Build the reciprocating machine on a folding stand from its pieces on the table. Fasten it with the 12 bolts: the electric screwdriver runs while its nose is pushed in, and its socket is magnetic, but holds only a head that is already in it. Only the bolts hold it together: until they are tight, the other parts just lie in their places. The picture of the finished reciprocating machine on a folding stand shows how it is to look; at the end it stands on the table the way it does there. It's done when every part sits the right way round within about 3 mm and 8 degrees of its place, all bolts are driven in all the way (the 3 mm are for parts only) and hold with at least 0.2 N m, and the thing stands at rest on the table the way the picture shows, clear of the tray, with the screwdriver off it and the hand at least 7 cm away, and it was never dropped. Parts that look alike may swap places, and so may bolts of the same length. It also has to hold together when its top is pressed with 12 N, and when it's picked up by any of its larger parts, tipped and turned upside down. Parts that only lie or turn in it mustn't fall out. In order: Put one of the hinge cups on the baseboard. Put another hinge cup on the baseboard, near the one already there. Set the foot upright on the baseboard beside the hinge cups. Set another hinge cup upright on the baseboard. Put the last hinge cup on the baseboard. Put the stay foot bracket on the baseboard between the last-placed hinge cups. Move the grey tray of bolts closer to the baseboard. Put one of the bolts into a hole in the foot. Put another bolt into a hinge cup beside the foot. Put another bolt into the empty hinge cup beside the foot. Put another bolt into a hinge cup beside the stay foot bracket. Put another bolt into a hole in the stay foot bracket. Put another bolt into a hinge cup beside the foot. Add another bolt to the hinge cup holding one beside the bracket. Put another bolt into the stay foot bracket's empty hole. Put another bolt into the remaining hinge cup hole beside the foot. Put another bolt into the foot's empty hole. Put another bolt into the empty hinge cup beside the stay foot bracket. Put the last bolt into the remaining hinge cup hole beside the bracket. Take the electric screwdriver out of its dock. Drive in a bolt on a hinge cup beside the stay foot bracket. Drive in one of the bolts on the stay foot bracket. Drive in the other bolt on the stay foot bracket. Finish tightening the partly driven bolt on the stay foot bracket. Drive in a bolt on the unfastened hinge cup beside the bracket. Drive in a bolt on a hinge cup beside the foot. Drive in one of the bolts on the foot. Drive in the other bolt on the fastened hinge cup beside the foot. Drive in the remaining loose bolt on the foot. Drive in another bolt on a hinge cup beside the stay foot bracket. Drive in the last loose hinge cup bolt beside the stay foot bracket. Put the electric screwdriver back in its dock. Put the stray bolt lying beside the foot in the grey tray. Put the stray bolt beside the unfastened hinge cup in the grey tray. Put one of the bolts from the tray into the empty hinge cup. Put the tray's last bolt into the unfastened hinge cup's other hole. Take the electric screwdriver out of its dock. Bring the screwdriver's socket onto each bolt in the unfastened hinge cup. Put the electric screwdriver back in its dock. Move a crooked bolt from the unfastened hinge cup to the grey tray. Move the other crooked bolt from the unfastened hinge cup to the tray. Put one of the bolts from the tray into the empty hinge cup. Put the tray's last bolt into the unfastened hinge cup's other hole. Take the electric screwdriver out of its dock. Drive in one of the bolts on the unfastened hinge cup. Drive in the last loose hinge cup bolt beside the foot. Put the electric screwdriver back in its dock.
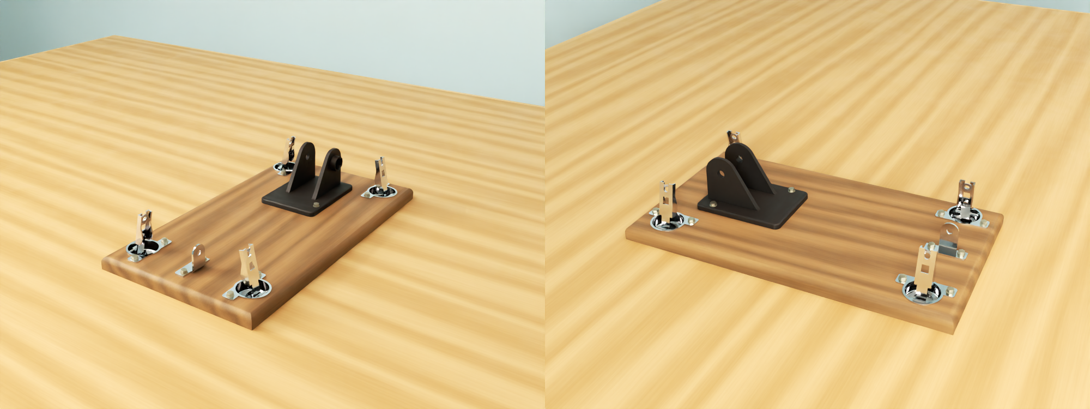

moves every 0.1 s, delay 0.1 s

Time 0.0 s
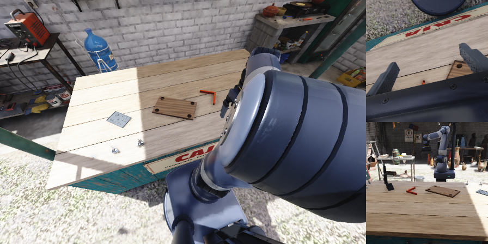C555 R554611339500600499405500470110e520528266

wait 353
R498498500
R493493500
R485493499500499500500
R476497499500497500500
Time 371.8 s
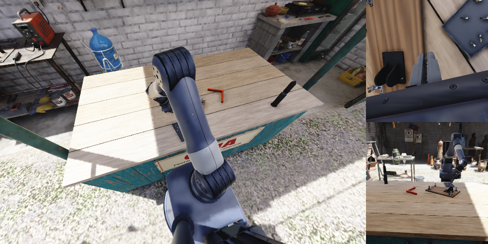C556 R486660385539591516496519402005e495547324

R494497510500509516500
R494498511501510516500
R494499511501510516500
R493500510500509516500
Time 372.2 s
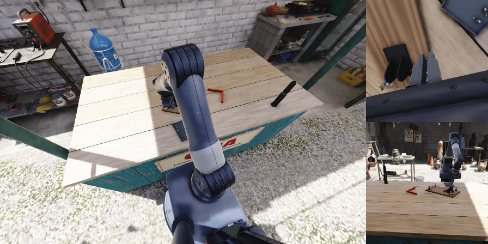C556 R483659390521597513479517404005e499546325

R493500510500509516500
R493500510501509516500
R493501510501509516500
R493503510500509516500
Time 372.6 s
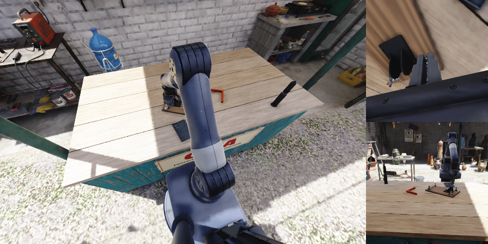C556 R480659394499599512463511408005e504546327

R493504511500508514500
R494505510501508513500
R494506508501506511500
R496509506500504507500
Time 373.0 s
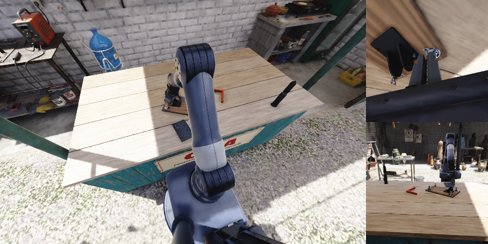C556 R477662399480597514450503413005e507547331

R497511505500502504500
R498509503
hold
hold
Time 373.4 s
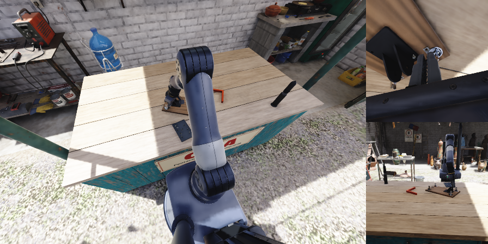C556 R475666401475596515448500415005e508551334

hold
R501499499
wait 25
R501501499
R501503498
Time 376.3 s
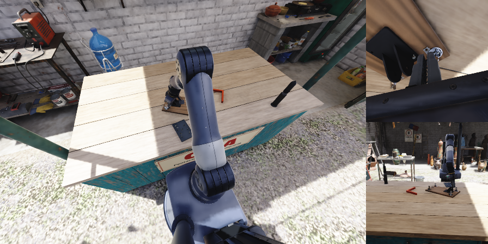C556 R475666401475596515448500415005e508551334

R501505498
R500504499
R500504500
R501504500
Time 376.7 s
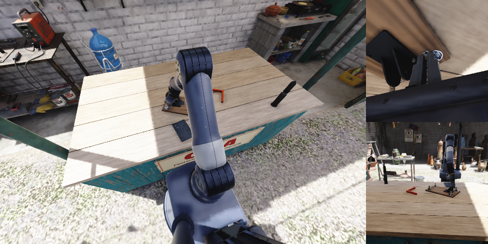C556 R475668401475596515448500415005e507551335

R501504499
R501503499
R500502499
R501501500
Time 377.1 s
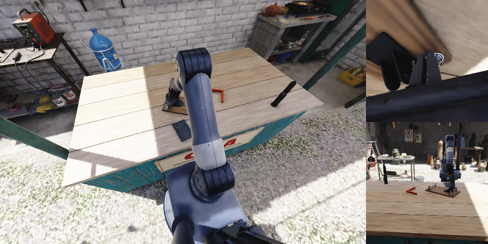C556 R475670401475596515448500415005e507553336

R501501500
hold
R500500499
R500500499
R501501499
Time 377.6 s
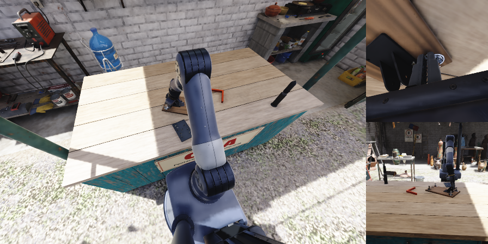C556 R475671401475596515448500415005e507553336

hold
R501501500
R500501500
R500501499
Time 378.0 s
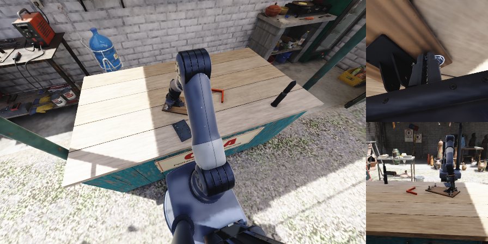C556 R475671401475596515448500415005e507553337

R500501499
R501501499
R501501500
R501501499
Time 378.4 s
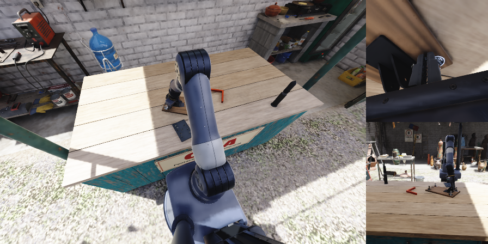C556 R475672401475596515448500415005e507554337

R500501499
R500501499
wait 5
R501502498
hold
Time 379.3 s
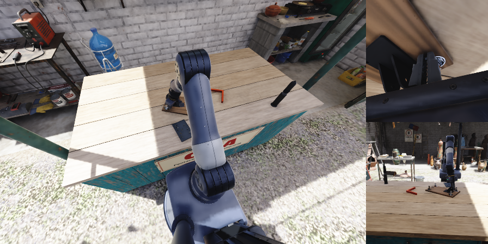C556 R475672401475596515448500415005e507554337

hold
R501502499
R501502500
R500502500
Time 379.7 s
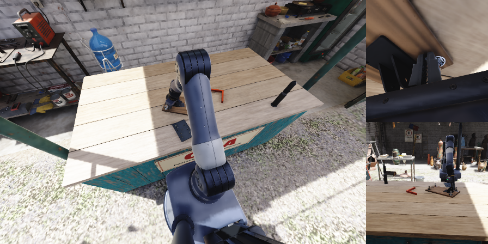C556 R475672401475596515448500415005e507554337

R499502500
R499502499
R499502498
hold
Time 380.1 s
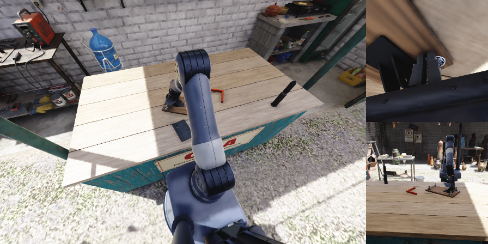C556 R475672401475596515448500415005e507554337

R500502498
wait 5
R500502497
hold
hold
